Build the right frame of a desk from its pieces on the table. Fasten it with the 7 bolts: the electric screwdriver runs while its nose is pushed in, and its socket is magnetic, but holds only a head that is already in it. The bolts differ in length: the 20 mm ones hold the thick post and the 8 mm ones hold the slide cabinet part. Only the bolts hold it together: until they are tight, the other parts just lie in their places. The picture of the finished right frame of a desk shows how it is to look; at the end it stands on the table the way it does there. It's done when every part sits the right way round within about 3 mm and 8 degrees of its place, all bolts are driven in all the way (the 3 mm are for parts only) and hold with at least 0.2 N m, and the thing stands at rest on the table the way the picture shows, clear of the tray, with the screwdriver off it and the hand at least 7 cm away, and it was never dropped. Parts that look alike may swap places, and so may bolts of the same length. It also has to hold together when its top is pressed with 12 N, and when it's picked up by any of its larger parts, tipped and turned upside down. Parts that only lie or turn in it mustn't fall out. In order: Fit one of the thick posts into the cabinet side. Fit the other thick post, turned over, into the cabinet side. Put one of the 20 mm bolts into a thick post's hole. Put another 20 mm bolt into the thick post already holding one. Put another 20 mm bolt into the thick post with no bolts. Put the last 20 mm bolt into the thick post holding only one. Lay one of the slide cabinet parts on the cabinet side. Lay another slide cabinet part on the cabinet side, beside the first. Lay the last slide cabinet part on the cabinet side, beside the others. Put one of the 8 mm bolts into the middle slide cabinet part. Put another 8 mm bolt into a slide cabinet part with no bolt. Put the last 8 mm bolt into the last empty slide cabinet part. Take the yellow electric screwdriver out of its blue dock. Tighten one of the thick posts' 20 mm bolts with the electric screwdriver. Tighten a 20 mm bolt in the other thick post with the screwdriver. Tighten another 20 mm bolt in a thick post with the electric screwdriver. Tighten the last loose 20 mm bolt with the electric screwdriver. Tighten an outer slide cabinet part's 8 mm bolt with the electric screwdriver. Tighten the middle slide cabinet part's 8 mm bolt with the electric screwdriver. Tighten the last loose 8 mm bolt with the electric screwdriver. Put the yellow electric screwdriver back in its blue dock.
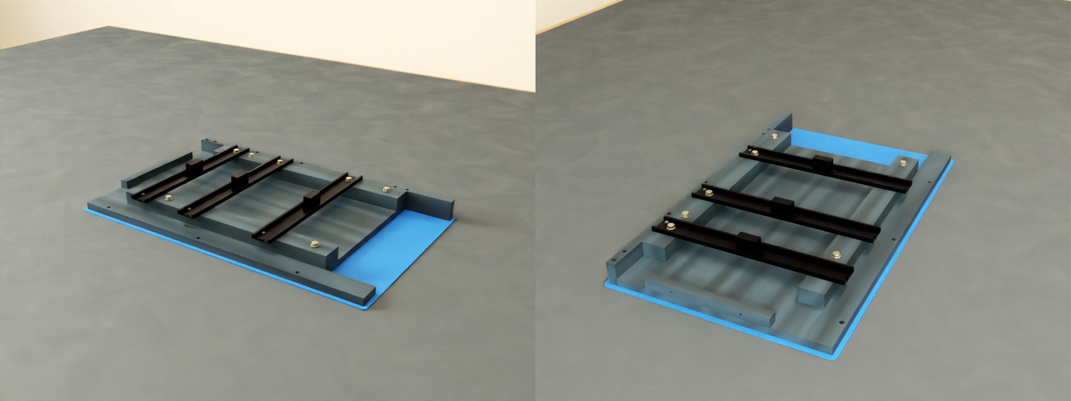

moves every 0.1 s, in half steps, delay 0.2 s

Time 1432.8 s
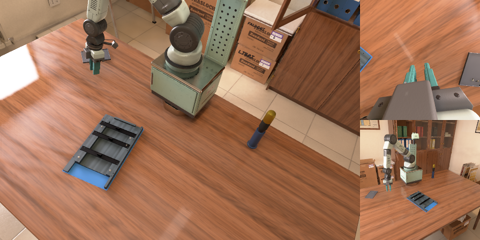C551 R421713487484598488443500582026e462580501

R483506606485514524500
R488506606487514525500
R492508605486514527500
R495512602486512529500
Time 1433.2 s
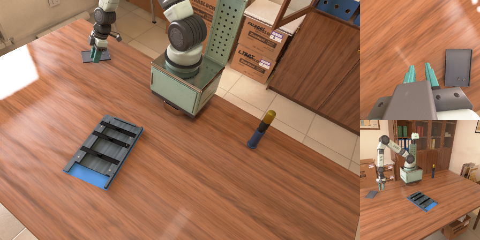C551 R418714509466592481452500587023e477589531

R499516604484514532500
R501520594484514537500
R504524582484514539500
R506526561487512536500
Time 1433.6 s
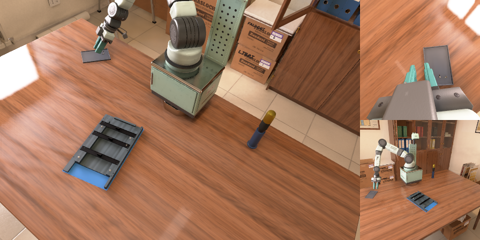C551 R417716531446581476460500592023e503609555

R506526542489510530500
R503520519494506519500
R501516507
R499510502498502504500
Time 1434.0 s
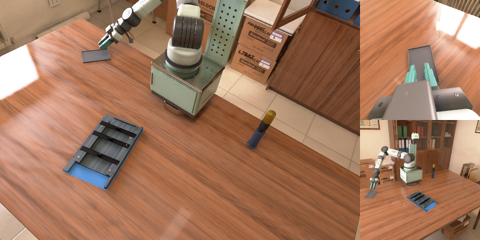C551 R418722542427563475467500595023e524634563

hold
R501502498500500500500
R501500498
hold
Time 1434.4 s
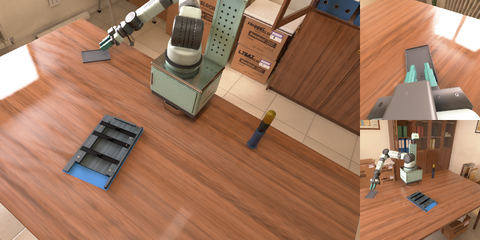C551 R418723543425561475469500595023e526637563

hold
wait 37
R500502500500500500492
R500504500
R500508500500500500492
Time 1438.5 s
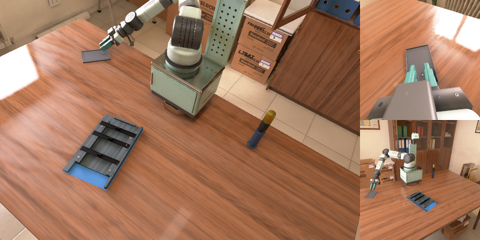C551 R418723542425562475468500595023e526637563

R500512500500500500494
R500516500
R501518498
R501520498
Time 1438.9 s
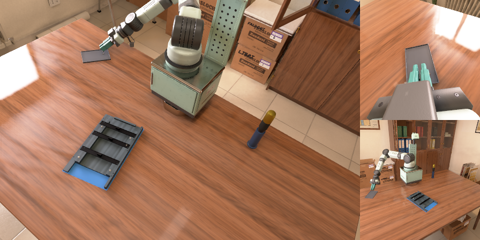C551 R418725542425562475468500595009e525639563

R500518500
R500516500
R500514500
R500512500
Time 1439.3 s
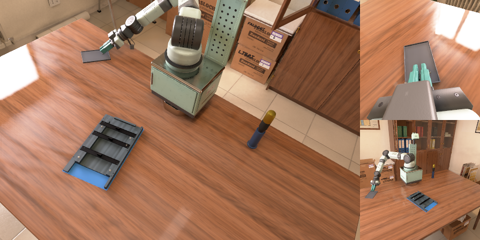C551 R418729542425562475468500595009e525642563

hold
R500502500
hold
hold
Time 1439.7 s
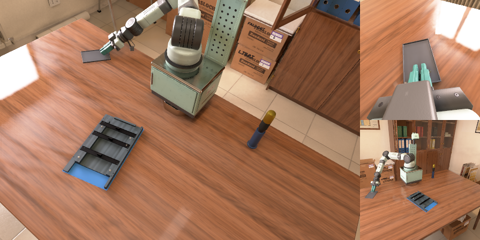C551 R418731542425562475468500595009e525644563

hold
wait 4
R500502500
hold
R500504500
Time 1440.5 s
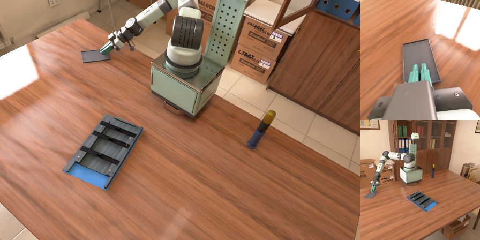C551 R418731542425562475468500595009e525644563

R500504500
R500504500
R500504500
hold
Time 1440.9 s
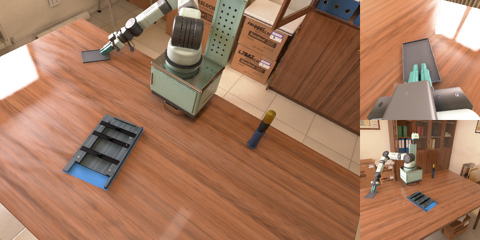C551 R418732542425562475468500595009e525645563

R502506501
hold
hold
hold
hold
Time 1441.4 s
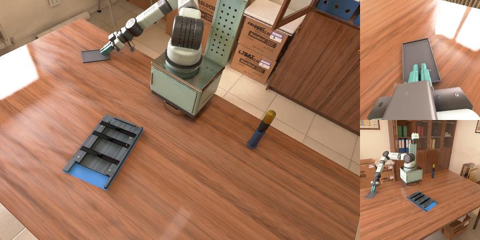C551 R418732542425561475468500595009e526645563

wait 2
R501506498501500498497
hold
R500506500500500500497
R500506500500500500497
hold
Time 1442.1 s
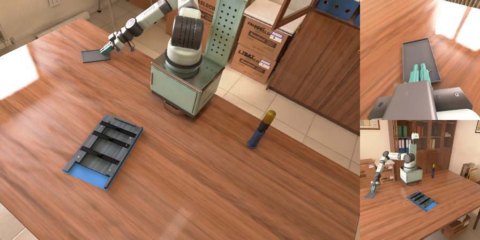C551 R418732542425561475468500595006e526645563

hold
hold
hold
hold
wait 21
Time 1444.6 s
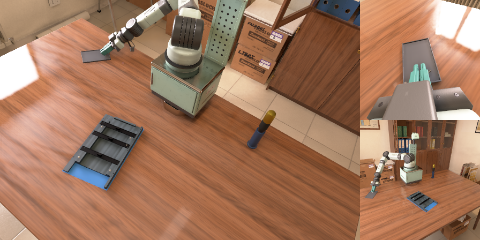C551 R418732542425561475468500595006e526645563

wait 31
R500504500501500498500
R500500500
R501494498502500496500
R502480490503496488500
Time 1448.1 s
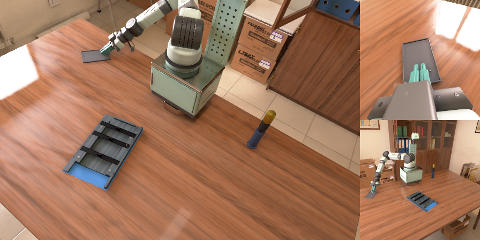C551 R418732542425561475468500595006e525645563

R505468478508492477500
R510462456512488466500
R513462438516486461500
R519466419517486460500
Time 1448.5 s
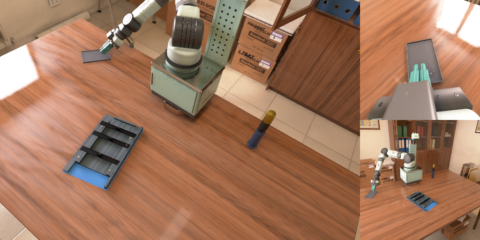C551 R419726537436573475463500593006e512625561

R524472408516486461500
R527476401517484466500
R530480400518484468500
R531484398517486470500
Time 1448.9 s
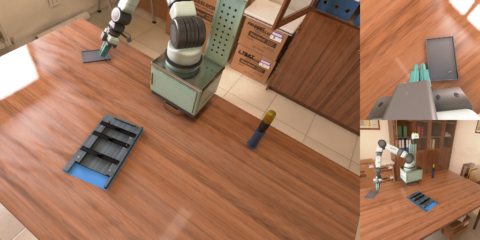C551 R424720519460589479454500589006e485596541

R527484396515486474500
R527488396515486476500
R529490395515486476500
R529492397514486478500
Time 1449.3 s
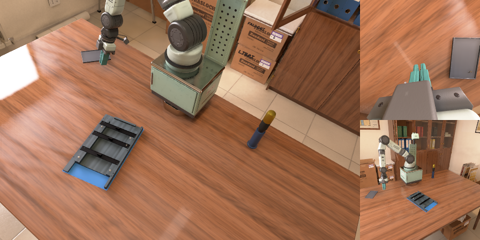C551 R430717498480597487445499583006e466582512

R527494396515486480500
R526496398514486482500
R527496396511486485500
R527496396508488491500
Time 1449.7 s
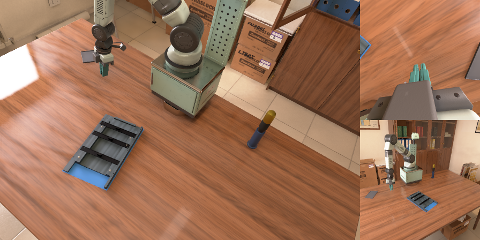C551 R435715477495600496437500578006e457577479

R527496396505488493500
R528496393502486496500
R529496395501486498500
R529498397501488498500
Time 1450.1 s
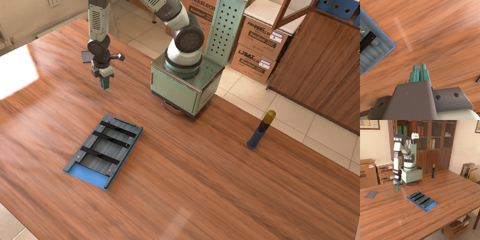C551 R441714455500600500430500572006e460576456

R528500399500488500500
R526502398500486500500
R525502400500486500500e541508420
R525502400500488500500
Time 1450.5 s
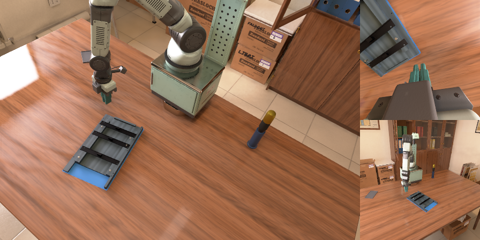C551 R447714433500600501424500565006e466577438

R525504400498488499500
R529504397498486499500
R528506399500486500500
R527508401500486500500
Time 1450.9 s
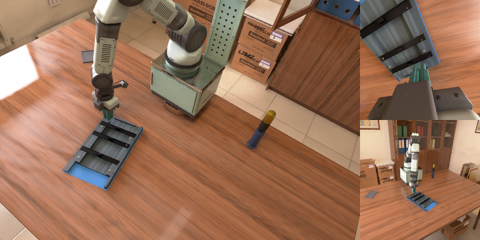C551 R452715411501600501418500557006e476579423

R527508401500486500500
R528510399500486500500
R526512398500484500500
R523520405498484499500
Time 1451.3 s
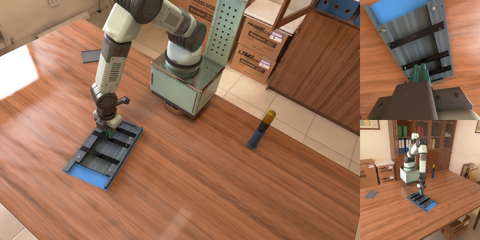C551 R458717390501600501412500548006e485584410

R521526415498484499500
R516530437500486500500
R512528457500488500500
R507522479
